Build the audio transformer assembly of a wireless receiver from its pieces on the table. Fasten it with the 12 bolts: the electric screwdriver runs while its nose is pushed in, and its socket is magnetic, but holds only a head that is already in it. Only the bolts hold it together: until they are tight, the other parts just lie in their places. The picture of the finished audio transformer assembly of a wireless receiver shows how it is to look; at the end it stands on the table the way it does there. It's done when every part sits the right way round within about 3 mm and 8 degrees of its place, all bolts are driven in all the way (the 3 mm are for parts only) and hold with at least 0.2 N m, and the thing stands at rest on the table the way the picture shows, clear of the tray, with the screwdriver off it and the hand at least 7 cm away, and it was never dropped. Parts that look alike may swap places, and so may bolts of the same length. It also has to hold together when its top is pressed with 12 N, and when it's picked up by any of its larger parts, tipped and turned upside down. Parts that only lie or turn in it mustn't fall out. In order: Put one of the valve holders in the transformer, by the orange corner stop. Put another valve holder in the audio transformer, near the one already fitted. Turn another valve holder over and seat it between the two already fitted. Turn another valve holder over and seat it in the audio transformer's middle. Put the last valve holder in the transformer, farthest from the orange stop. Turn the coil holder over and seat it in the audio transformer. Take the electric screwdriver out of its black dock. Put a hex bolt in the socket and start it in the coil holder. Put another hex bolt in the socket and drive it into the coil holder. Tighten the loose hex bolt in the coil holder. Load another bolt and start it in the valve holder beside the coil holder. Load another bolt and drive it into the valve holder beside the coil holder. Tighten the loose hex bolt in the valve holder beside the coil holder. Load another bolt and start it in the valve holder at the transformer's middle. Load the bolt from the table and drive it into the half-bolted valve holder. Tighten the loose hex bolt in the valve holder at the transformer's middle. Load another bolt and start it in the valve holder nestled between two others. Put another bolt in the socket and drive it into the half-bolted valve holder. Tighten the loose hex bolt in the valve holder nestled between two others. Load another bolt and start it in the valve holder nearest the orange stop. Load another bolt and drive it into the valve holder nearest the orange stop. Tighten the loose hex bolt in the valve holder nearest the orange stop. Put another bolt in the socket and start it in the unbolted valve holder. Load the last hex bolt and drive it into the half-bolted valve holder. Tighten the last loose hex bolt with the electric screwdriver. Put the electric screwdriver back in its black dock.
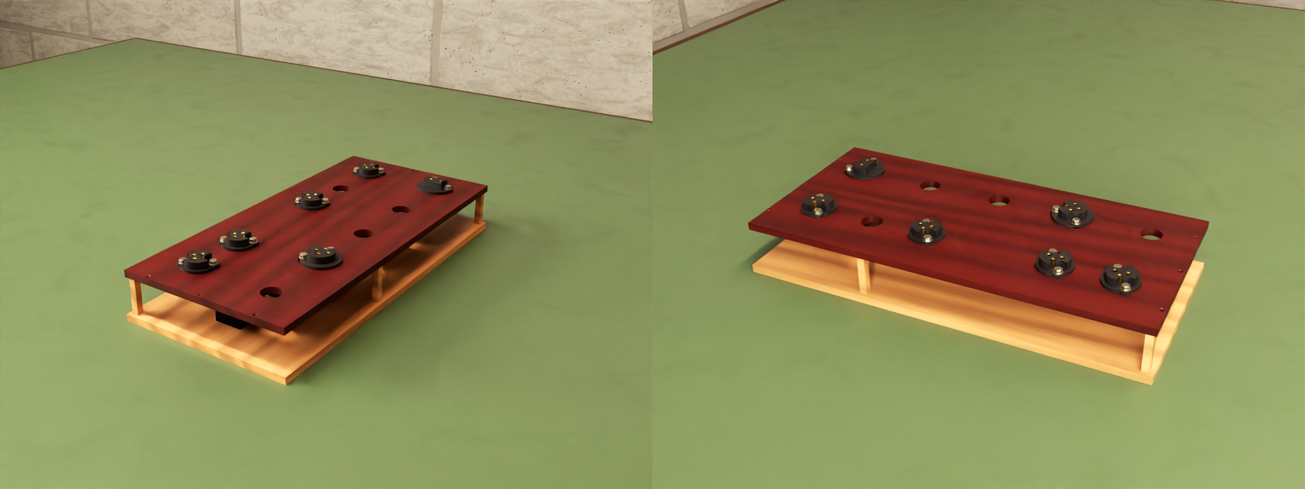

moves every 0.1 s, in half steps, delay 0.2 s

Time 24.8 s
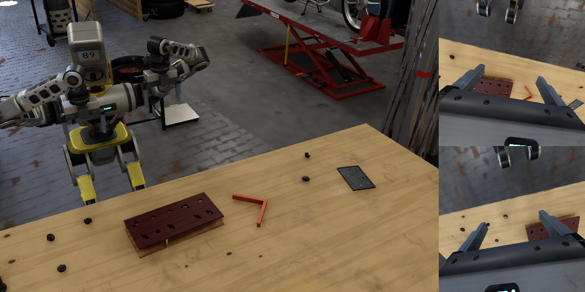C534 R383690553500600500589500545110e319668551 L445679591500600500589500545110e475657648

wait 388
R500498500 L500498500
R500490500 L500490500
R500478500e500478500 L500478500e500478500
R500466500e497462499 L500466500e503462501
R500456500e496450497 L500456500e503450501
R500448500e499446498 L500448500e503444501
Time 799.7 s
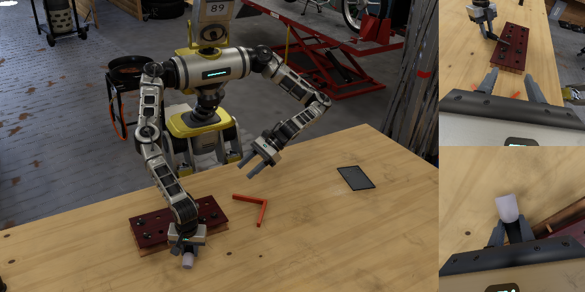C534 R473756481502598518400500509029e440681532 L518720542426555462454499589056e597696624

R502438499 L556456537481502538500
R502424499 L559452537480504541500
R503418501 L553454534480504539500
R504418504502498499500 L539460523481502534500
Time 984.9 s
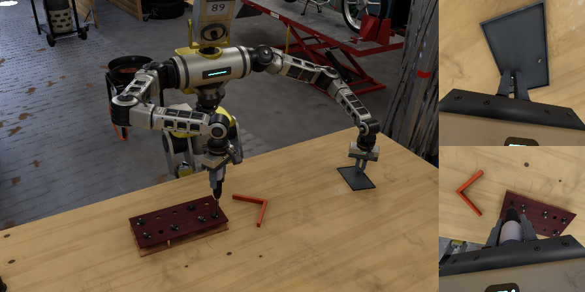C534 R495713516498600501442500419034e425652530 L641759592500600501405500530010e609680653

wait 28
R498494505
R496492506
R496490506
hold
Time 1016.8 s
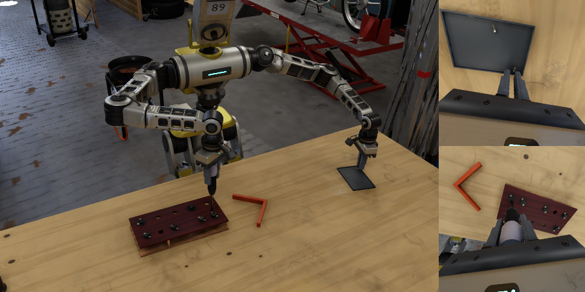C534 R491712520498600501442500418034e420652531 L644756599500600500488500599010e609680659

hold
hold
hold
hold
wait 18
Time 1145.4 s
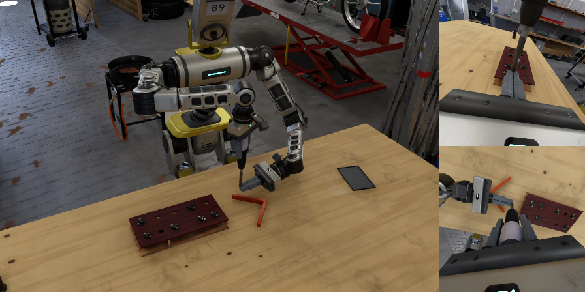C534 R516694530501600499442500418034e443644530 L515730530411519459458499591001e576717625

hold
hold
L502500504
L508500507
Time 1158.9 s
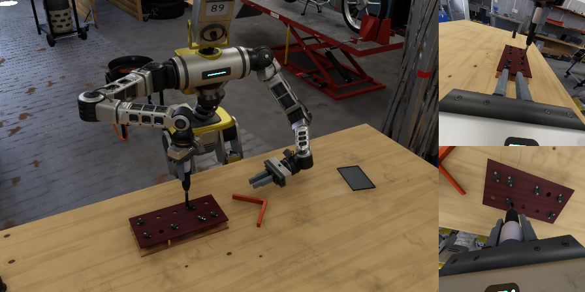C534 R469713527501600499442500418034e398655540 L525728536411519459458499591017e581716630

R500498500
hold
hold
hold
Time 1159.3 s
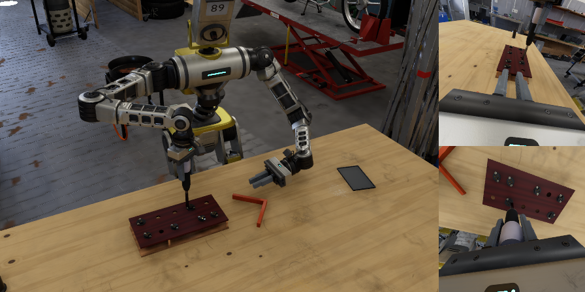C534 R469713526501600499442500418034e398655540 L525728536411519459458499591017e581716630

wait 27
R500500500
hold
hold
hold
R499504498
R499508498
R500510500
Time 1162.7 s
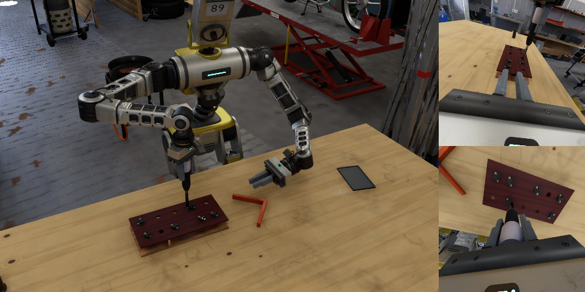C534 R469713526501600499442500418034e398655540 L525728536411519459458499591017e581716630

R500512500
R500498500
hold
hold
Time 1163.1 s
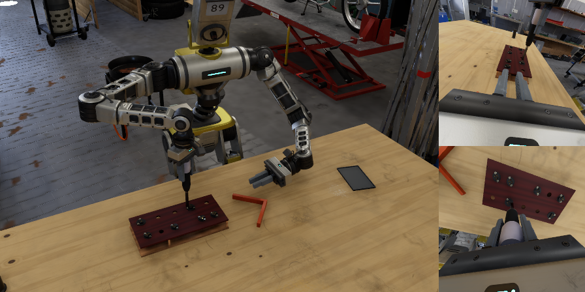C534 R469714527501600499442500418034e398655540 L525728536411519459458499591017e581716630

hold
hold
hold
hold
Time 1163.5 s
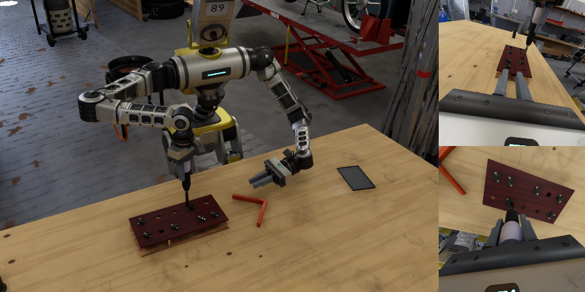C534 R469713527501600499442500418034e398655540 L525728536411519459458499591017e581716630

hold
hold
hold
hold
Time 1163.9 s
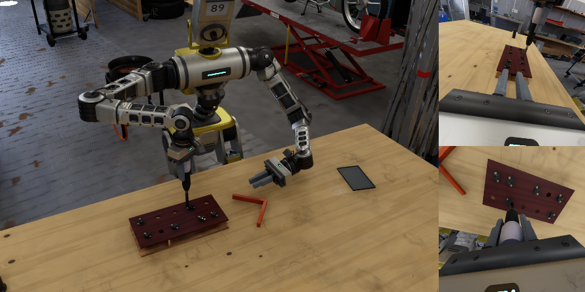C534 R469713526501600499442500418034e398655540 L525728536411519459458499591017e581716630

hold
hold
hold
hold
hold
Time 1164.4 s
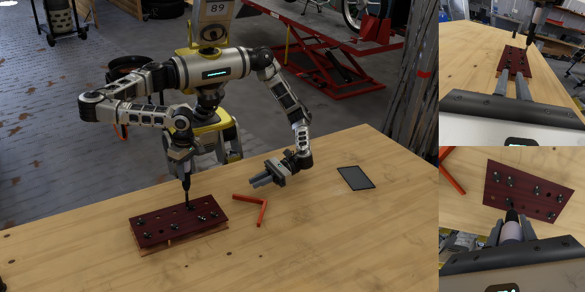C534 R469713526501600499442500418034e398655540 L525728536411519459458499591017e581716630

hold
hold
hold
hold
hold
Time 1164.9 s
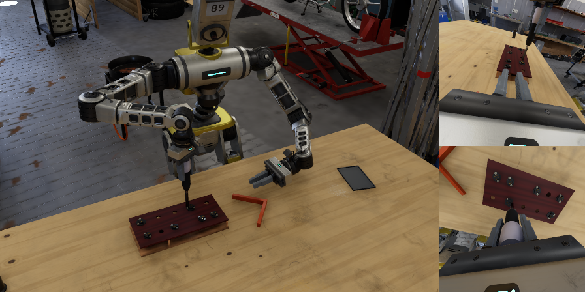C534 R469713526501600499442500418034e398655540 L525728536411519459458499591017e581716630

hold
hold
hold
hold
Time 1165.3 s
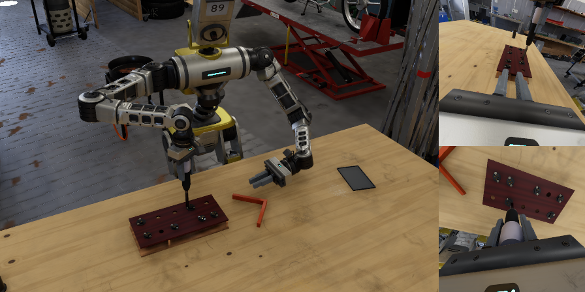C534 R469713526501600499442500418034e398655540 L525728536411519459458499591017e581716630

hold
hold
hold
hold
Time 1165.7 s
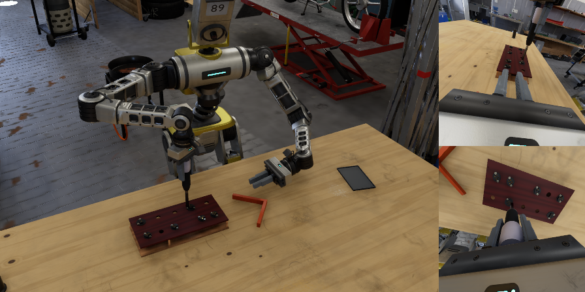C534 R469713526501600499442500418034e398655540 L525728536411519459458499591017e581716630

hold
hold
hold
hold
hold
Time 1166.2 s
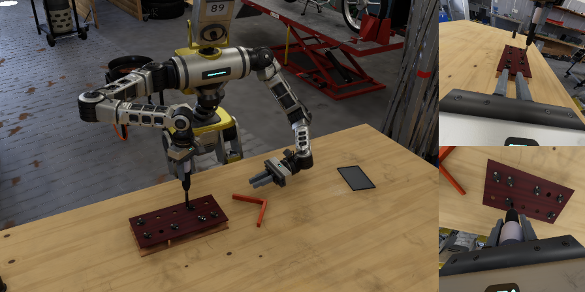C534 R469713526501600499442500418034e398655540 L525728536411519459458499591017e581716630

hold
hold
hold
hold
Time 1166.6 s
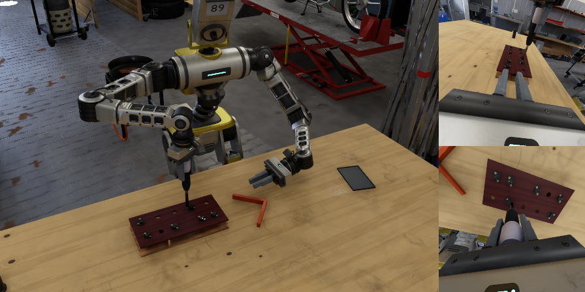C534 R469713526501600499442500418034e398655540 L525728536411519459458499591017e581716630

hold
hold
hold
hold
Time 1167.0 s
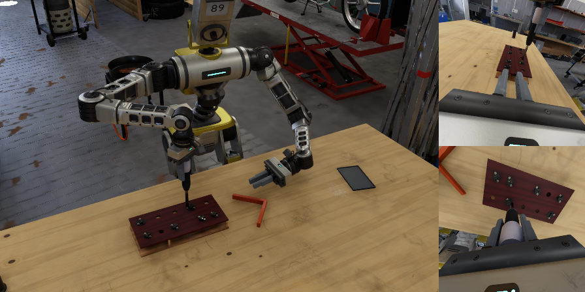C534 R469713526501600499442500418034e398655540 L525728536411519459458499591017e581716630

hold
hold
hold
hold
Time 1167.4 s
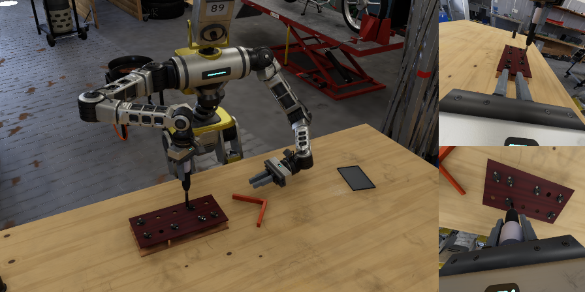C534 R469713526501600499442500418034e398655540 L525728536411519459458499591017e581716630

hold
hold
hold
hold
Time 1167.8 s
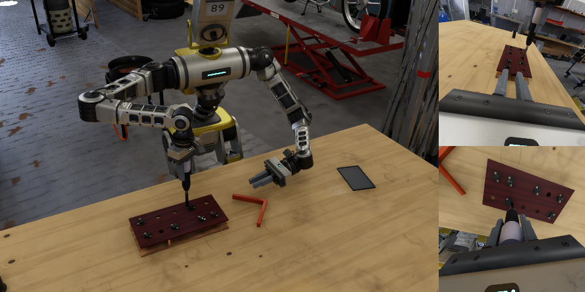C534 R469713526501600499442500418034e398655540 L525728536411519459458499591017e581716630

hold
hold
hold
hold
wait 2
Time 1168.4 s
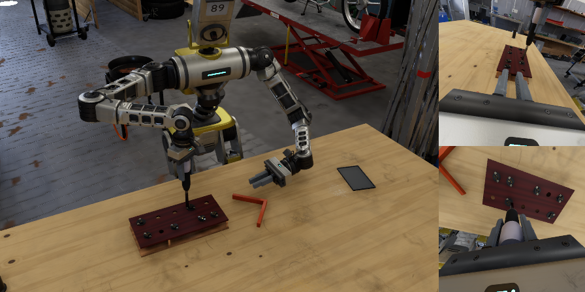C534 R469713526501600499442500418034e398655540 L525728536411519459458499591017e581716630

hold
hold
hold
hold
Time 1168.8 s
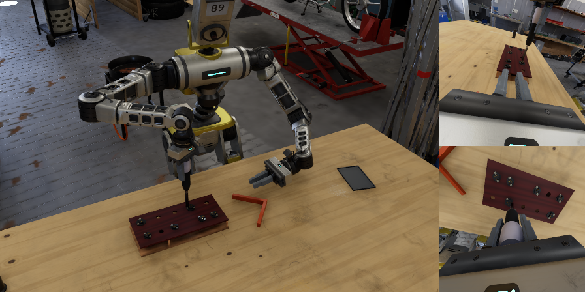C534 R469713526501600499442500418034e398655540 L525728536411519459458499591017e581716630

hold
hold
hold
hold
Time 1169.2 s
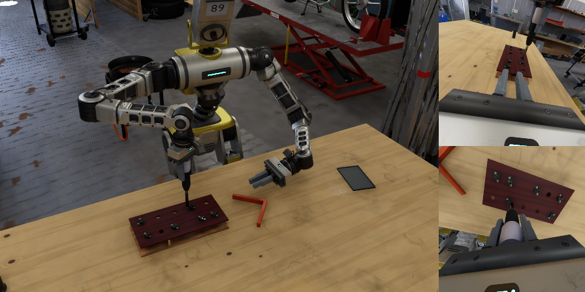C534 R469713526501600499442500418034e398655540 L525728536411519459458499591017e581716630

hold
hold
hold
hold
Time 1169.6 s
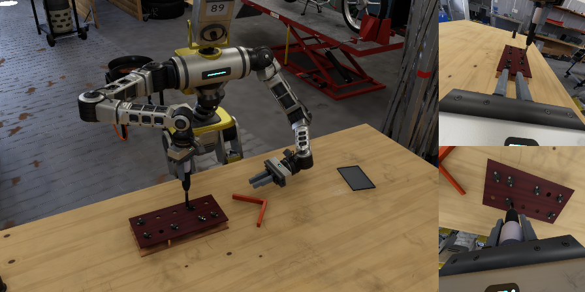C534 R469713526501600499442500418034e398655540 L525728536411519459458499591017e581716630

hold
hold
hold
hold
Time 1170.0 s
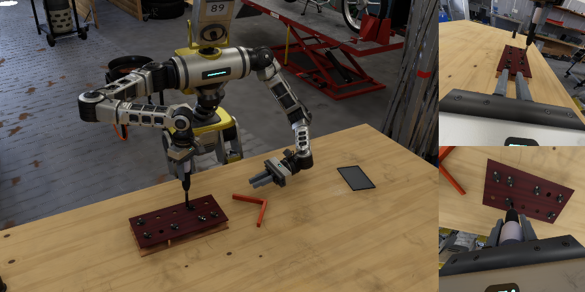C534 R469713526501600499442500418034e398655540 L525728536411519459458499591017e581716630

hold
hold
hold
R501500497
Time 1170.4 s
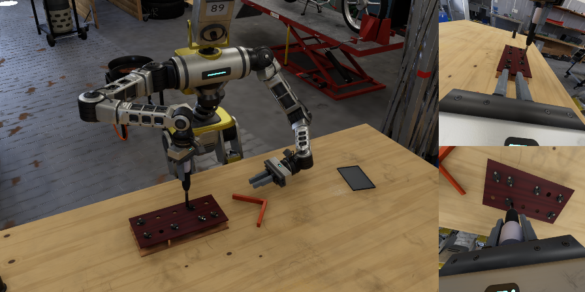C534 R469713526501600499442500418034e398655540 L525728536411519459458499591017e581716630

hold
R503500496
hold
R501502497
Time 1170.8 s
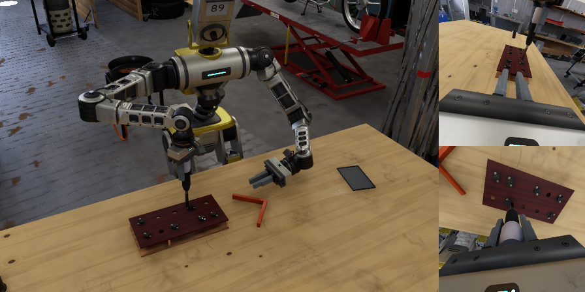C534 R469713526501600499442500418034e398655540 L525728536411519459458499591017e581716630

R500504500
R498506501
R498510501
R498512501
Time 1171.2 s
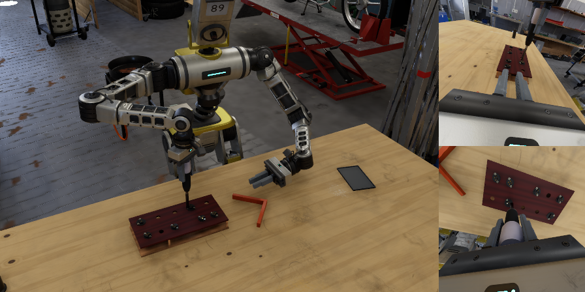C534 R470714526501600499442500418034e398655540 L525728536411519459458499591017e581716630

R500498500
hold
hold
hold
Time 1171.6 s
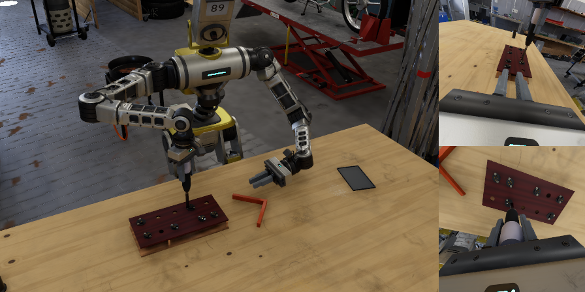C534 R469714526501600499442500418034e398655540 L525728536411519459458499591017e581716630

hold
hold
hold
hold
